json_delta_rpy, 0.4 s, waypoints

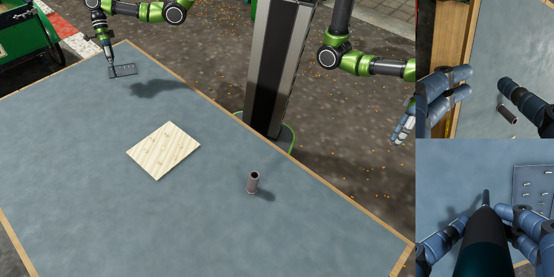R 363 -671 163, 1 1 -100, -71 -70 -2, 21, tips 0 -21 145, 12 17 146, -12 16 146. L 400 540 258, 54 -8 -84, 82 -16 55, 26, tips 0 22 146, 12 -21 147, -12 -21 147. Base. Camera 1194 251 992, -56 -28 -78, -44 90 0

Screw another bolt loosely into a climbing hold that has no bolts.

{"right": {"position": {"x": 101.4, "y": 132.3, "z": -1.0}, "rotation": {"roll": 0.0, "pitch": -0.2, "yaw": -5.2}, "grip": 0.05, "thumb": {"thumb_x": 0.0, "thumb_y": 20.8, "thumb_z": -8.1}, "index": {"index_x": 0.0, "index_y": -19.7, "index_z": -8.8}, "middle": {"middle_x": 0.0, "middle_y": -17.8, "middle_z": -7.8}}, "left": {"position": {"x": 0.1, "y": 0.7, "z": -0.4}, "rotation": {"roll": -0.1, "pitch": 0.0, "yaw": 0.0}, "grip": 0.21, "thumb": {"thumb_x": 0.0, "thumb_y": 0.1, "thumb_z": 0.0}, "index": {"index_x": 0.0, "index_y": 0.7, "index_z": -0.1}, "middle": {"middle_x": 0.0, "middle_y": 0.0, "middle_z": -0.1}}, "base": {"forward": 0.0, "left": -0.1, "turn_left": 0.0}}
